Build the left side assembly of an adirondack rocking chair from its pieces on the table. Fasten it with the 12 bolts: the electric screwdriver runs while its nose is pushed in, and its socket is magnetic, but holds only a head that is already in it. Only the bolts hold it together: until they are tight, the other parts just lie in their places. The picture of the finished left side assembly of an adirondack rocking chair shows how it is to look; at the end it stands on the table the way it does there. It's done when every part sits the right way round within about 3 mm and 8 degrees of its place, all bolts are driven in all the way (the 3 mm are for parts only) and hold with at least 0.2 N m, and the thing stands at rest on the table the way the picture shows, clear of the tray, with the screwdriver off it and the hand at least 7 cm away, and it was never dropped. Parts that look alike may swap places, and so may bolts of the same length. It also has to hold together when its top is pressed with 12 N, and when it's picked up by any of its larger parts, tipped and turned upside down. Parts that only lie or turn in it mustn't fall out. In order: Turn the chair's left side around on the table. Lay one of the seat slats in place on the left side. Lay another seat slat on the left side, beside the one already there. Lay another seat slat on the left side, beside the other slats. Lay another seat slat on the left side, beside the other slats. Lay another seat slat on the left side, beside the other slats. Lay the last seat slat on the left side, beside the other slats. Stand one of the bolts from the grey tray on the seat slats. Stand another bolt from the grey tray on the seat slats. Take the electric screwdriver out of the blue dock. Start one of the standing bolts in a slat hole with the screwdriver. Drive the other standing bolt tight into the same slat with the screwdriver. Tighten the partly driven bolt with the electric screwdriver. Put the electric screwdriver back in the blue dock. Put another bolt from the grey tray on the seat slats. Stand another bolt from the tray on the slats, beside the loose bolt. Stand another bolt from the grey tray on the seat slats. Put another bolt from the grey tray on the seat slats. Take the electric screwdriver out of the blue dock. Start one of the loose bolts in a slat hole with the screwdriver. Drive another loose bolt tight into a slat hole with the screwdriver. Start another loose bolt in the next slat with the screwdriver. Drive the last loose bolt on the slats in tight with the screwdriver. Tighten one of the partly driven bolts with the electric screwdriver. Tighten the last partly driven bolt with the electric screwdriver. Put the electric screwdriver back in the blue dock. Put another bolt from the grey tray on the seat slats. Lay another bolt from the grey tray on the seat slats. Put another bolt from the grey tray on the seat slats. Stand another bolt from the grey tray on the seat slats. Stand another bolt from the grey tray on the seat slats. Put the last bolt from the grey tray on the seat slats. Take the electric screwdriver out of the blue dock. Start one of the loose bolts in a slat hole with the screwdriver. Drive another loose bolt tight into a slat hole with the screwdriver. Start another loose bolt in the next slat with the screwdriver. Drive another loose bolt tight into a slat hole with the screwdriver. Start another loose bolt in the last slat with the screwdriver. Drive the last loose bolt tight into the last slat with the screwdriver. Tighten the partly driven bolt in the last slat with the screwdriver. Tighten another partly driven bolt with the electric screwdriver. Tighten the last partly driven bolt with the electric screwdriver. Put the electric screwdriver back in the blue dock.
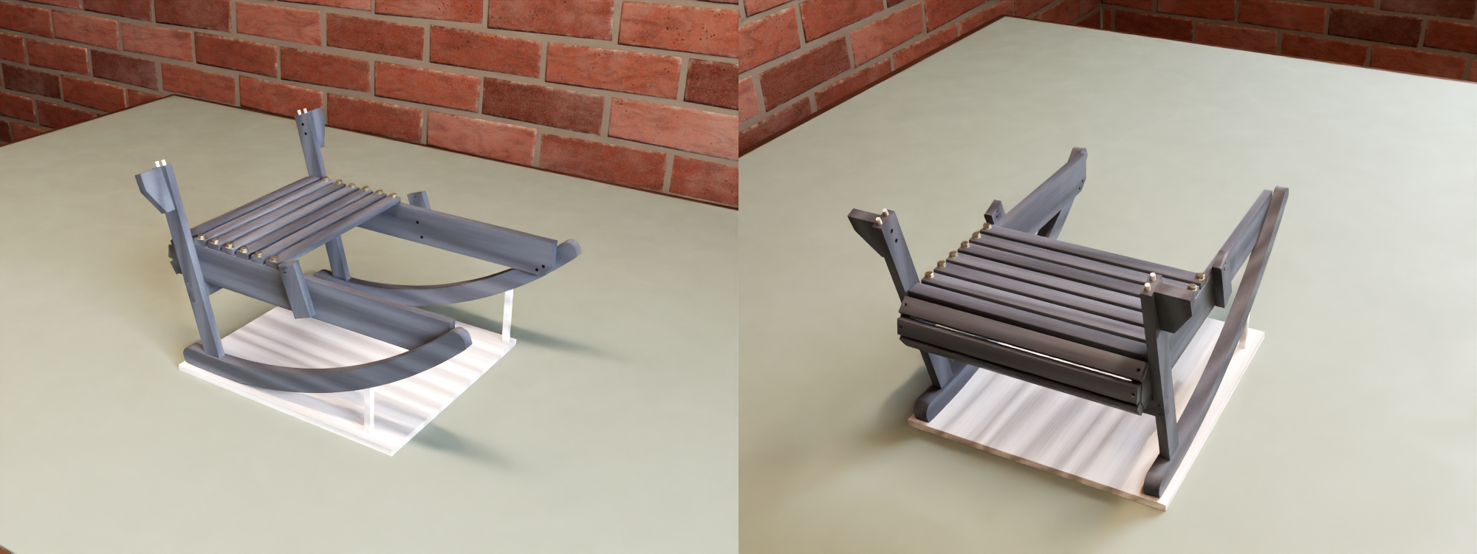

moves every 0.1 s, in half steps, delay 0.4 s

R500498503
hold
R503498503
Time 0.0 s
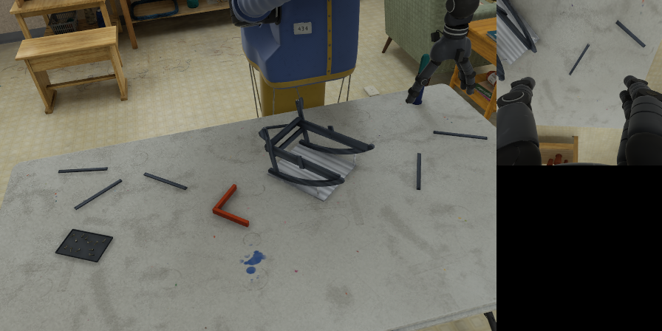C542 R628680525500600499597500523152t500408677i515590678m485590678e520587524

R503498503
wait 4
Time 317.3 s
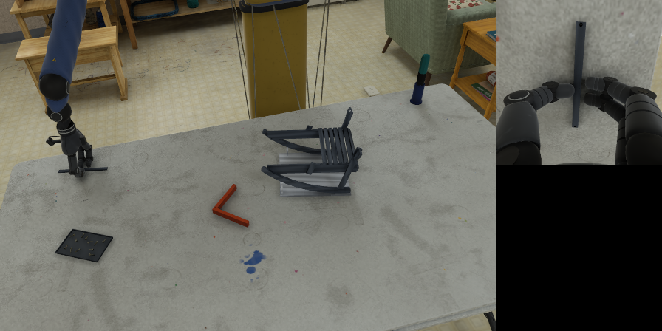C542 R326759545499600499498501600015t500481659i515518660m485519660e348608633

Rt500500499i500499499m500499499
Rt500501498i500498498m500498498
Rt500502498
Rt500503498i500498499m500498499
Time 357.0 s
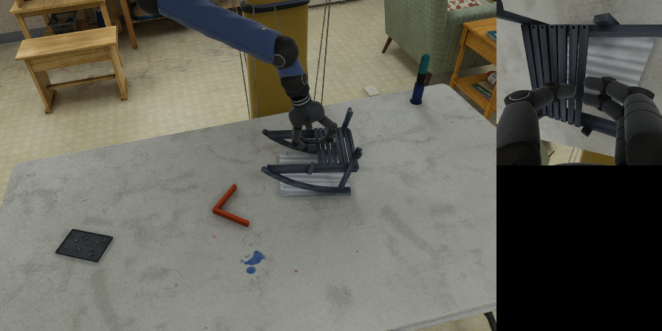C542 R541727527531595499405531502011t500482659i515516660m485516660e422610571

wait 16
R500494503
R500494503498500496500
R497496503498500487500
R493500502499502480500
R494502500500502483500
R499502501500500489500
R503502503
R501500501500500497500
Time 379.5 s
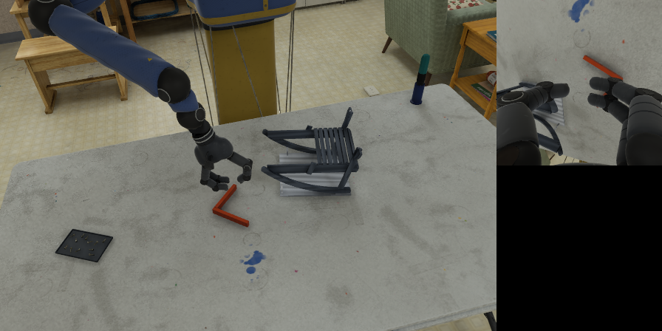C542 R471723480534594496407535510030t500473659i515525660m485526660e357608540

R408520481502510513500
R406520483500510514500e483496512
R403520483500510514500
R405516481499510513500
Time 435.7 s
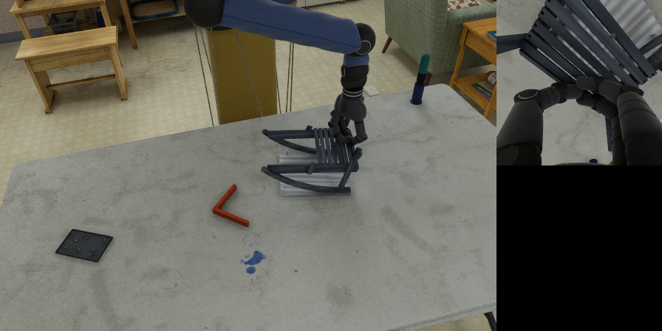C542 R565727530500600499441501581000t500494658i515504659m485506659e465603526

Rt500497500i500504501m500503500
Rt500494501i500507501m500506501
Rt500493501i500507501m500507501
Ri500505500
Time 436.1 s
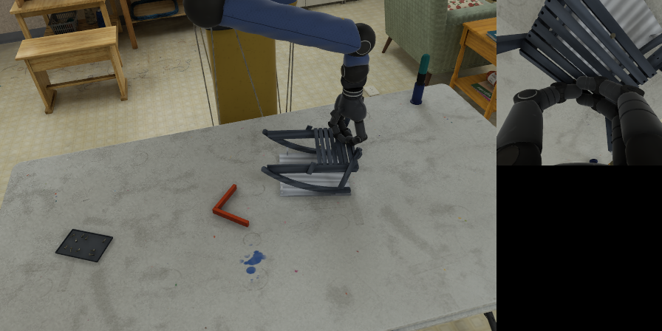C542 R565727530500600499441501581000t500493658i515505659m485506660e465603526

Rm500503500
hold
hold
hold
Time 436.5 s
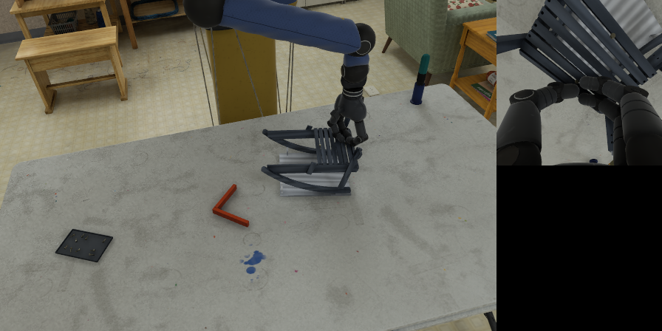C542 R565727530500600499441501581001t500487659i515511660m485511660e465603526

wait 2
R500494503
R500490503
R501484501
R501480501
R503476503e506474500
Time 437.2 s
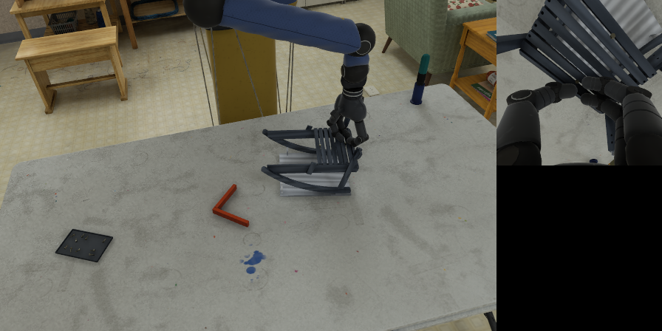C542 R565727530500600499441501581006t500485659i515513660m485513660e465603526

R502476504e508464500
R502482504e508468500
R500490503
hold
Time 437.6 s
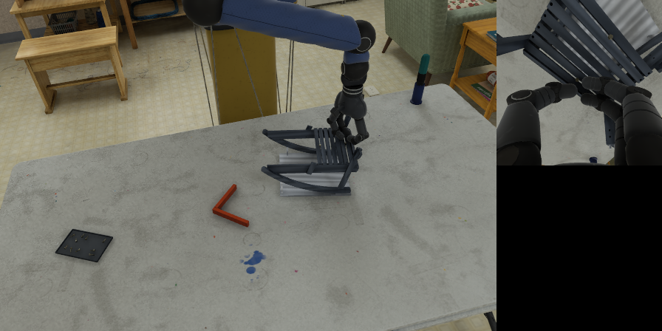C542 R565724530500600499441501581006t500485659i515513660m485513660e464601525

R501494499
hold
hold
hold
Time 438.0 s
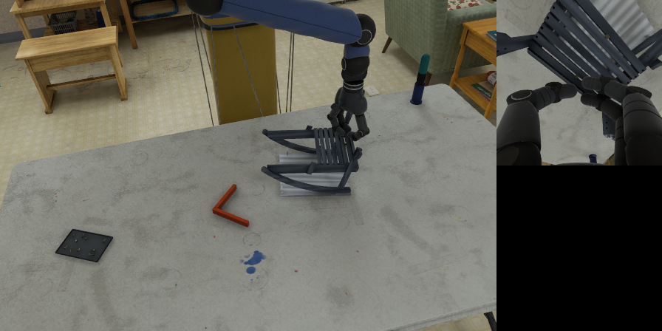C542 R565721530500600499441501581006t500485659i515513660m485513660e466595525

R500498503
hold
hold
hold
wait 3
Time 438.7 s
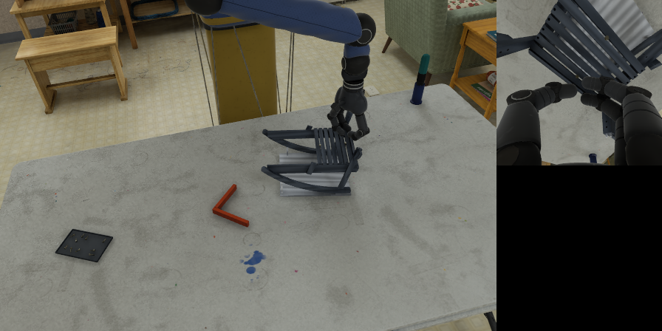C542 R565720530500600499441501581006t500485659i515513660m485513660e465594525

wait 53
R501494501
R501486501e506482503
R500476503e509460503
R502464504e509452503
R502456504
R500446500
R499446499
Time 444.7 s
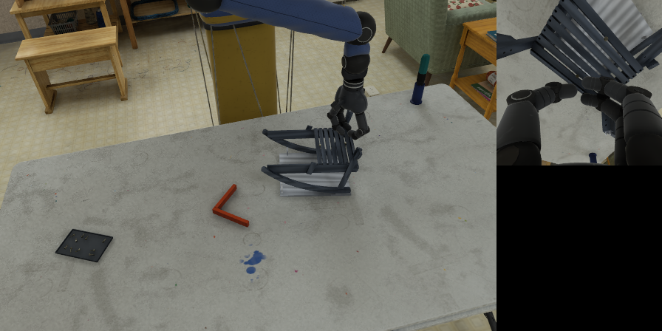C542 R565718530500600499441501581006t500485659i515513660m485513660e466593525

R501446499
R504460504e502470507
R504470504e506466508
R502480504
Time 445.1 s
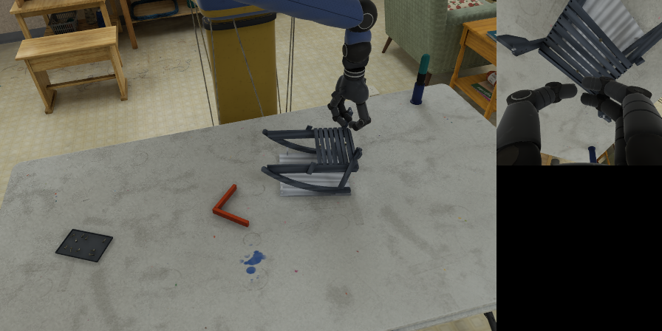C542 R565709530500600499441501581006t500485659i515513660m485513660e466583525

hold
hold
hold
hold
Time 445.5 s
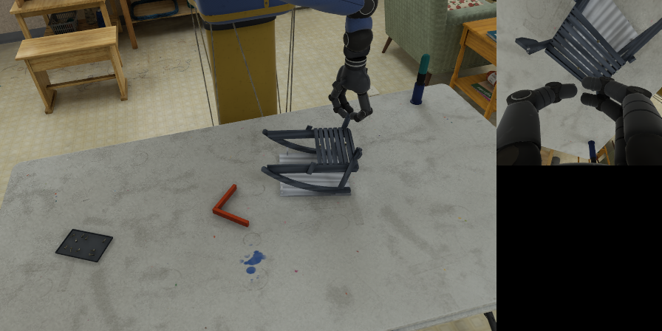C542 R565701530500600499441501581006t500485659i515513660m485513660e465576526

hold
hold
B498505500
B495514500
B493523500
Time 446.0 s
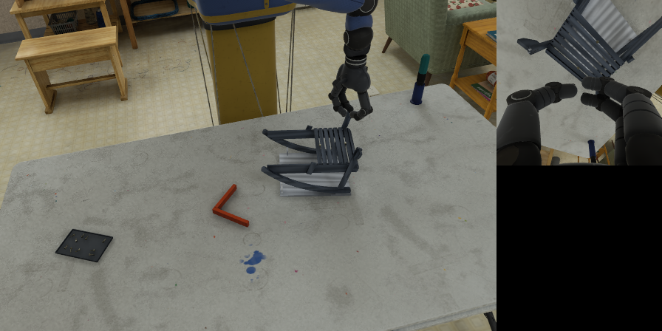C542 R565700530500600499441501581006t500485659i515513660m485513660e465574526

B490531500
B487539500
B484546501
B482553501
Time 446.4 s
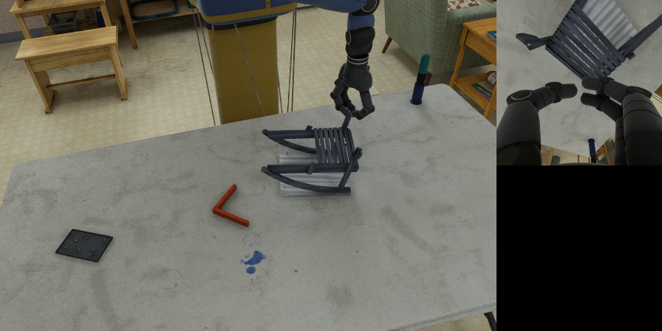C542 R567701531500600500441501581006t500485659i515513660m485513660e468574527

B481558501
B479561501
B478564500
B478565500
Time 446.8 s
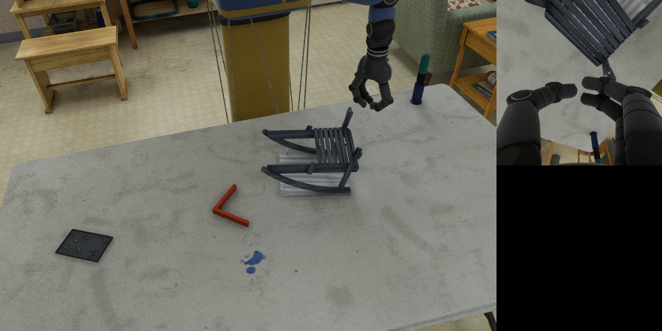C542 R583701541500600499441501581006t500485659i515513660m485513660e483574537

B478565501
B479563501
B480561501
B481556501
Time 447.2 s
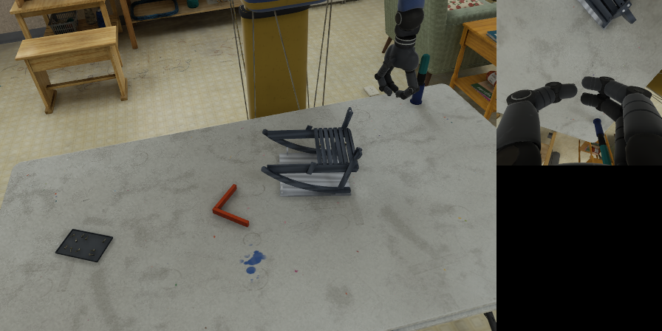C542 R610700558500600499441501581006t500485659i515513660m485513660e506574551

B483551501
B485545500
B488536500
B490529500
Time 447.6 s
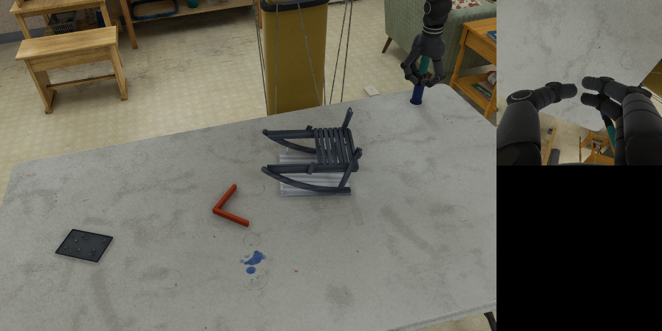C542 R634701573500600499441501580006t500485659i515513660m485513660e531574567

B493520500
B496511500
hold
hold
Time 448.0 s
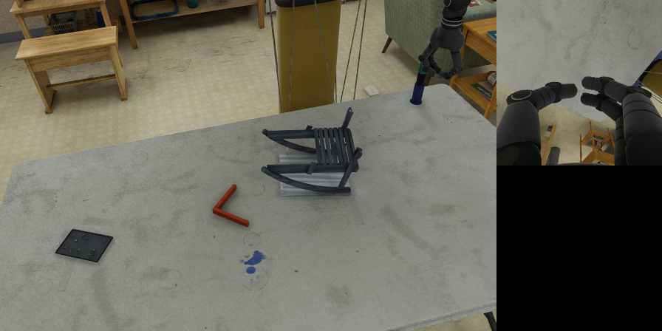C542 R650701582500600499440500580006t500485659i515513660m485513660e549575578

hold
hold
hold
hold
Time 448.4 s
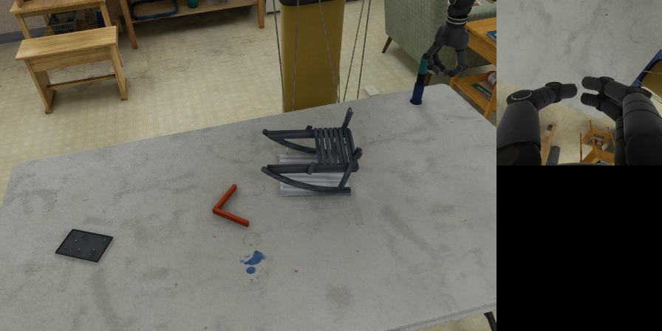C542 R654701586500600499440500580006t500485659i515513660m485513660e554575581

hold
hold
hold
hold
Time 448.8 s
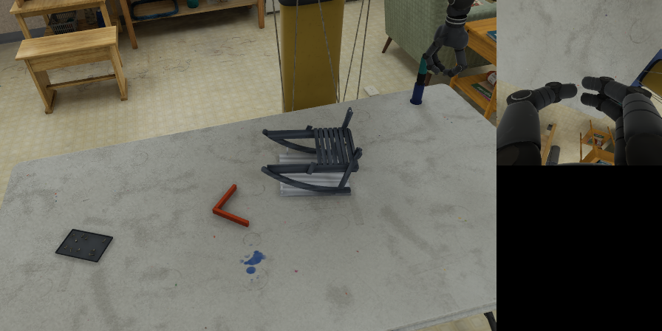C542 R654701585500600499440501580006t500485659i515513660m485513660e554574581

hold
hold
hold
hold
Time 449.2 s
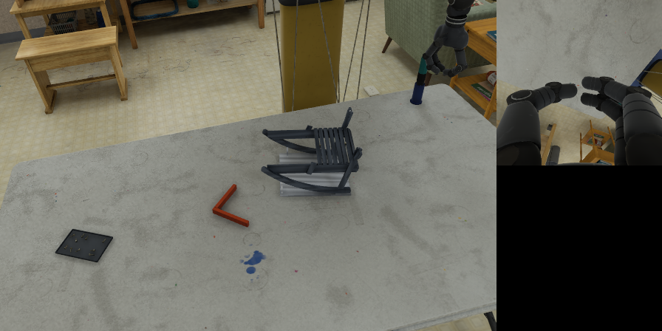C542 R654701585500600499440501580006t500485659i515513660m485513660e554574581

hold
Rt500497500i500503500m500503500
R502496510500502500500t500489500i500512500m500511500
R502494518500506500500t500481500i500518500m500517500
R502494530500512500500t500480505i500525510m500525510
R503494541500516500500t500481514i500519515m500519515e510488504
R504492554500520500500t500487515e519472509
R505488565499526501500i500505506m500506506
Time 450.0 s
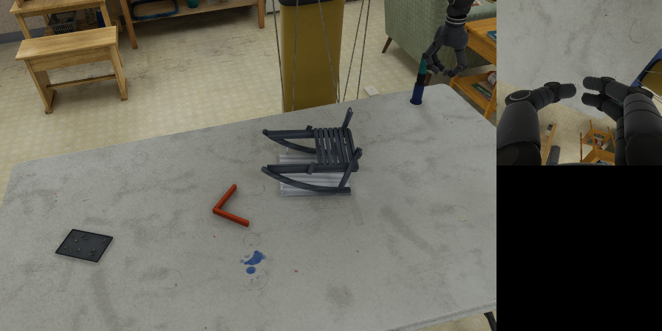C542 R654700586500600499441501580009t500483659i515515660m485515660e554574581

R503486575500530500500i500503503m500504503
R504484578500534500500t500497501e513506504
R501488578500534500500t500500499e526480511
R504488581500532500500t500499499e530470515
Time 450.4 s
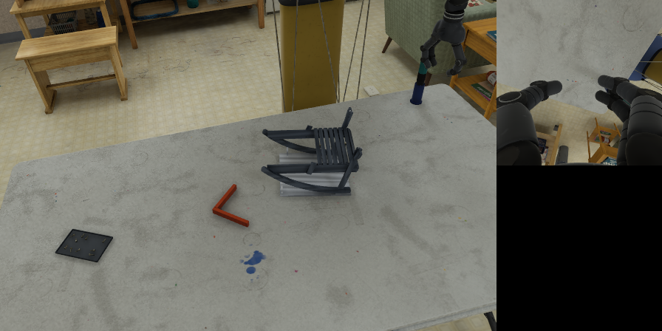C542 R654699594500600499451501587063t500457671i515542673m485542674e556571582

R505486579500530500500
R503490575501528501500
R503488561501526501500
R501494548501520501500e514506505
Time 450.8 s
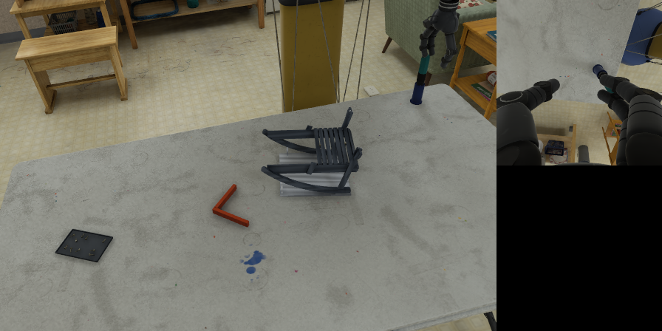C542 R655697610501600499474501596070t500453675i515545676m485546677e559570583

R500494535500512500500e511494505
R501494525500508500500e510484507
R502494516
hold
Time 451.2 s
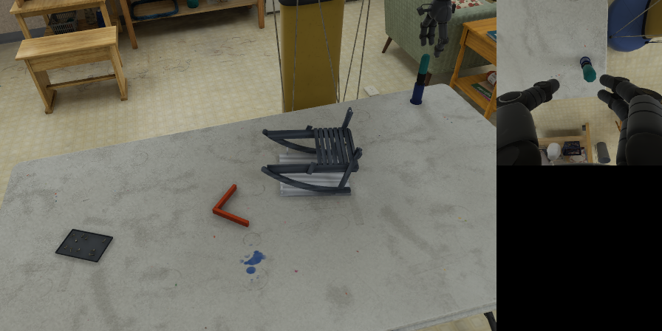C542 R656694626501600499496501600070t500453675i515545676m485546677e565569585

hold
hold
hold
hold
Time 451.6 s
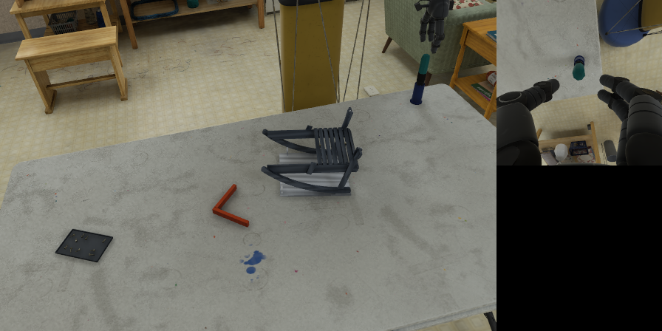C542 R656694631501600499502501600070t500453675i515545676m485546677e567566587

Rt500498501i500503501m500502501
Rt500487505i500513504m500513504
Rt500471505i500526504m500522504
Rt500462501i500537501m500535501
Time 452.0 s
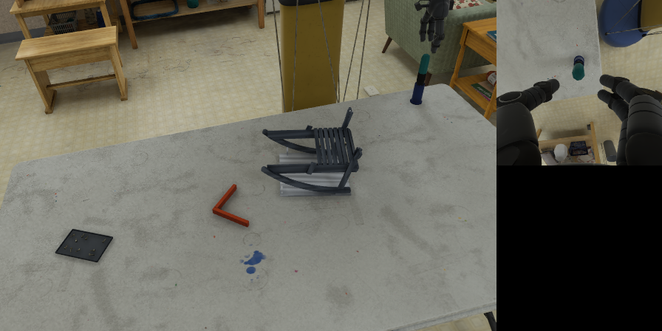C542 R656694631501600499502501600070t500453675i515545676m485546677e567566587

Rt500470497i500527499m500532498
Rt500486497i500516498
Rt500493498i500508498
Rm500502499
Ri500503499
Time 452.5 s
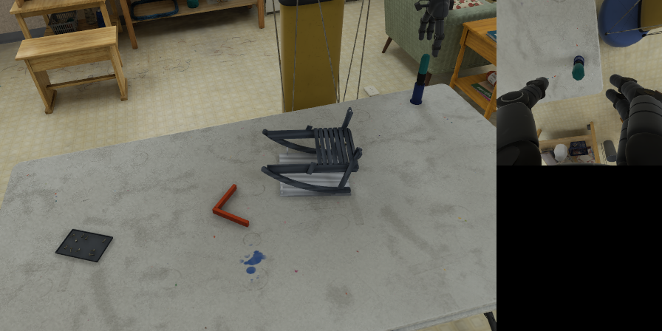C542 R656694631501600499502501600124t500425680i515572681m485570681e567566587

Rt500501500
Rt500501500
hold
hold
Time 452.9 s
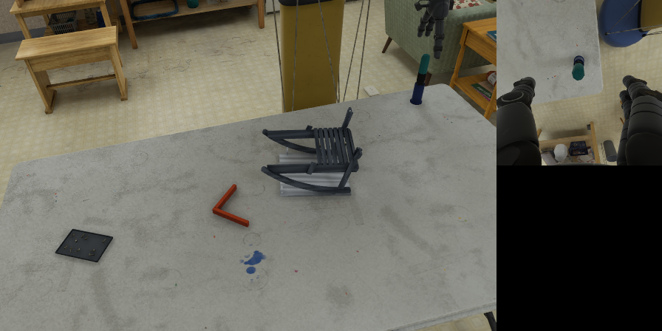C542 R656694631501600499502501600152t500408677i515589679m485590679e567566587

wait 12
R501500501t500506500i500495500m500494500
R501504501500496500500t500512500i500488500m500488500
R499512501500492500500t500511500i500489500m500489500
R496522502500484500500t500509499i500490499m500490499
R497532500501480501500t500507499i500490499m500489499
R499542499501478501500t500506500i500489500m500489500e508520500
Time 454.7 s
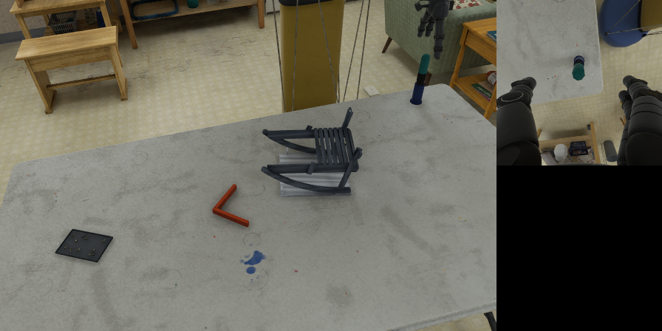C542 R656694631501600499502501600152t500412677i515586679m485586679e567566587

R499552499500478500500t500506500i500488500m500488500
R497558500500482500500t500507500i500488500m500488500
R499564501500490500500t500508500i500488500m500488500
R500564503500496500500t500508500i500488500m500488500
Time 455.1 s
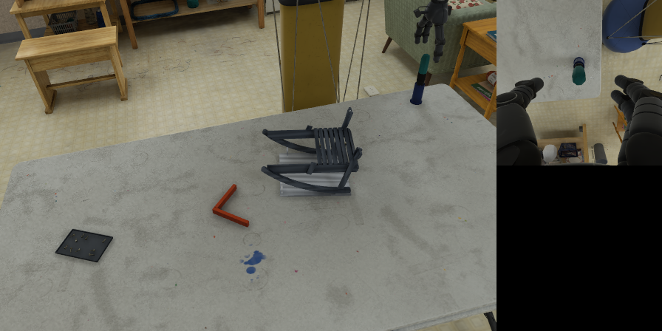C542 R655700631500600500490500599124t500425677i515571678m485571678e568569586

R499568504t500509500i500488500m500488500
R502564504t500509500i500495500m500495500e511544503
R500558503t500509500i500495500m500495500
R502546504t500509500
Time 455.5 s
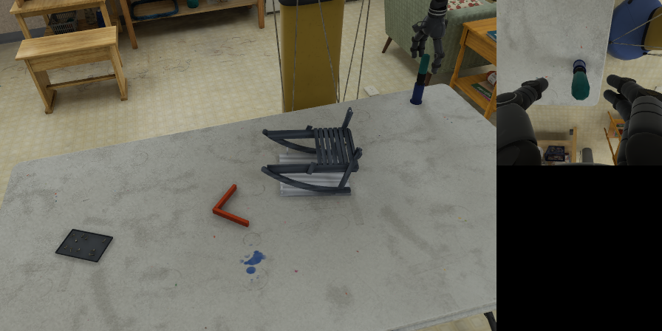C542 R655714630499600500479500598101t500433677i515557678m485556678e570576586

R500536503t500510500i500497500
R500522503t500502500i500495500m500495500
R497514503t500509499i500490499m500490499
R499506501t500516497i500485498m500486498
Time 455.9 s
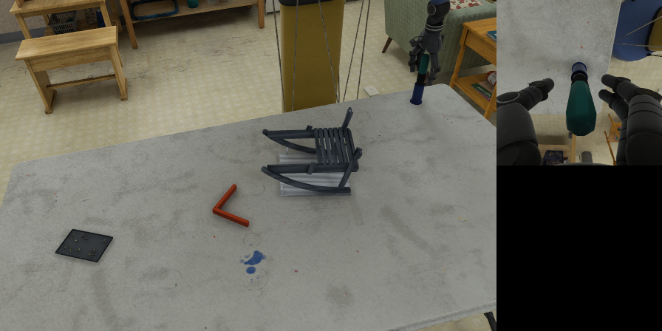C542 R655728630499600500478499598081t500444677i515548678m485548678e573586587

R500502503t500502500i500503500m500503500
R500500503
hold
hold
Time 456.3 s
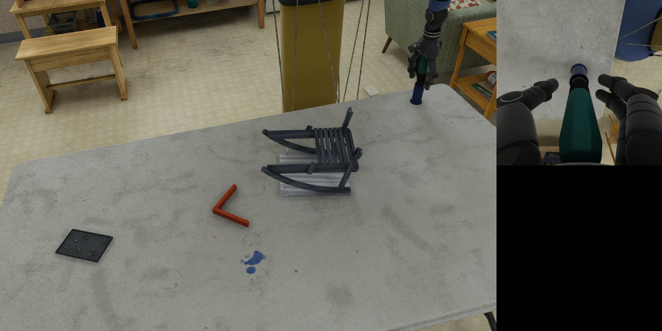C542 R654733630499600500478500598064t500454676i515540678m485540678e573591587

hold
hold
Rt500503500i500497500m500497500
Rt500505500i500495500m500495500
